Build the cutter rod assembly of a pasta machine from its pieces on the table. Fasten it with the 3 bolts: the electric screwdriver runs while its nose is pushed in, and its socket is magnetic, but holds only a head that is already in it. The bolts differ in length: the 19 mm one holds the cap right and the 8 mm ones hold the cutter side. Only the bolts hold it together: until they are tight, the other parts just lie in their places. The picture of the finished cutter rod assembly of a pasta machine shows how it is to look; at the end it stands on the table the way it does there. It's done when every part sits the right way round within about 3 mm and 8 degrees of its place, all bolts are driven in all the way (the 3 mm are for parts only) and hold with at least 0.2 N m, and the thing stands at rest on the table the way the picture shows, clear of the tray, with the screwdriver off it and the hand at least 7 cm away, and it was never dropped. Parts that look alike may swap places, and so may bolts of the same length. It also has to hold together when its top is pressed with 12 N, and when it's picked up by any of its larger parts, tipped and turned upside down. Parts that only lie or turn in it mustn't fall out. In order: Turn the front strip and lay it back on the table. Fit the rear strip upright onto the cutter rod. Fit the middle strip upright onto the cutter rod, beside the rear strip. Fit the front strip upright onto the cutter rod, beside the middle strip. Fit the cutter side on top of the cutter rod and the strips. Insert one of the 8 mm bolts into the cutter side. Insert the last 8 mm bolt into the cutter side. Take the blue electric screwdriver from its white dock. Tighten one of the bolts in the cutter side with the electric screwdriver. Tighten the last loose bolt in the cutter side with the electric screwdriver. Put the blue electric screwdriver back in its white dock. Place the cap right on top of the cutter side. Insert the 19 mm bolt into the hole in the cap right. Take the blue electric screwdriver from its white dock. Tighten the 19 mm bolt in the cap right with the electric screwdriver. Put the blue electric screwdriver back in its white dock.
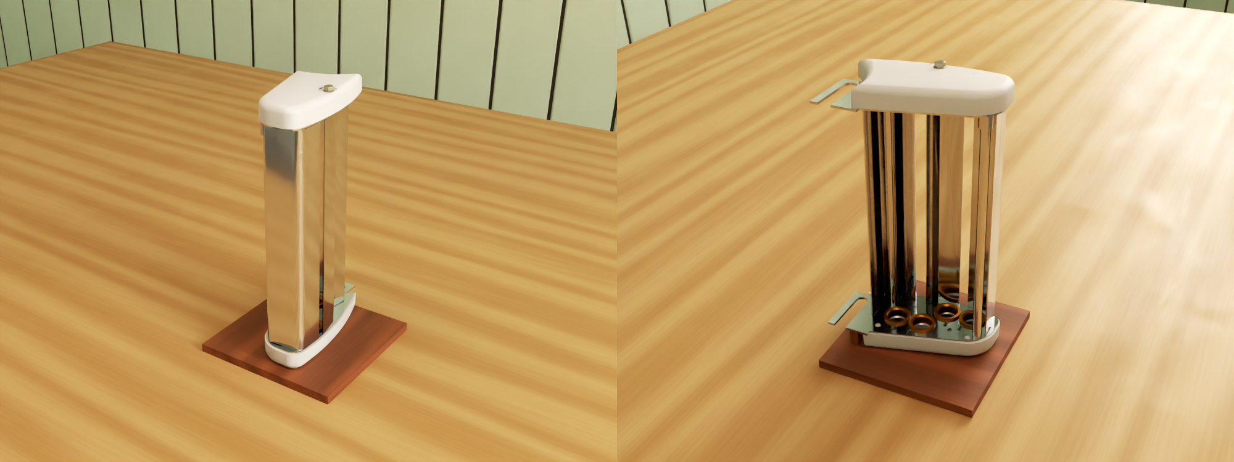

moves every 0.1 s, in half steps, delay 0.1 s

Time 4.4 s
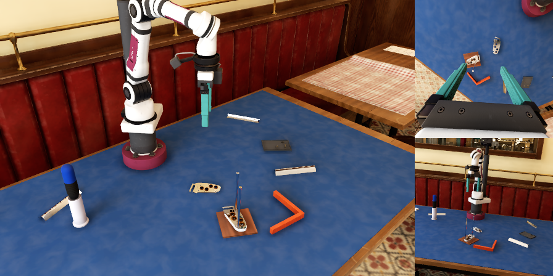C532 R501622472502600498508502600080

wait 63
R501502502500502500460
R508512509506510498500
R517524515512520497500
R526532521517528496500
R531536525518530495500
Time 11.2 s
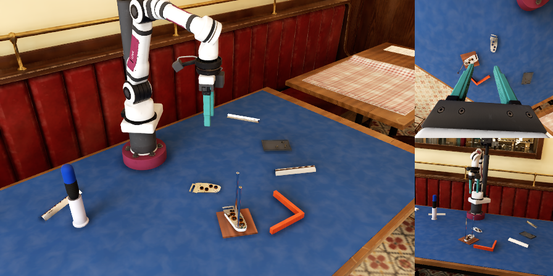C532 R503624474503600502515498599047

R532536527520532494500
R531534525520534494500
R531534525521534496500
R533532524521534496500
R533532524521534496500
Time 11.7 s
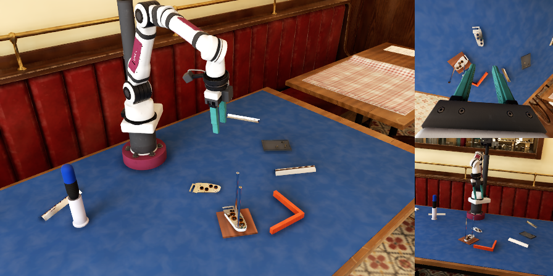C532 R512634481510598519545479587040

R534532526520534494500
R536532526519534497500
R538530525519534497500
R537530524519534497500
R537530524518536498500
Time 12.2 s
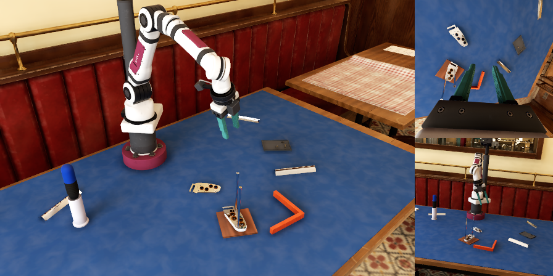C532 R521643487520593531567464564040

R540530524518536498500
R541530523518536498500
R540532524518536498500
R540532524516536499500
R540530524516536499500
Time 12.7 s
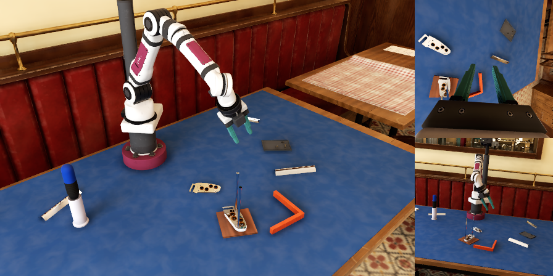C532 R531651493532587537583456534040

R540530524516536499500
R541530523514536500500
R541532523514536500500
R540532524514536500500
R539532522516536502500
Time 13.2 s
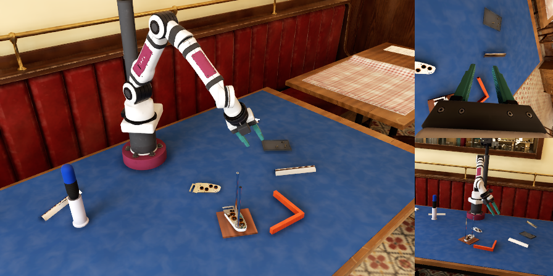C532 R541659499543582537589454500040

R539530522514536503500
R539530522514536503500
R541528523514536503500
R543528522515536505500
R544526519515536505500
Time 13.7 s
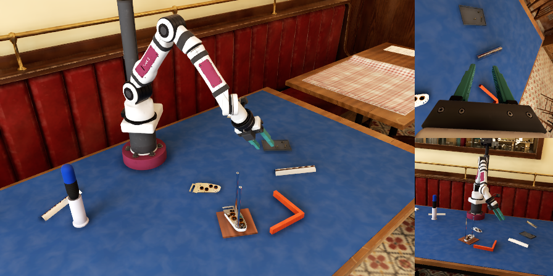C532 R550667505551580533585458469040

R543526518515536505500
R543526518515536505500
R544526516515536505500
R543524518517536503500
R541524519517536503500
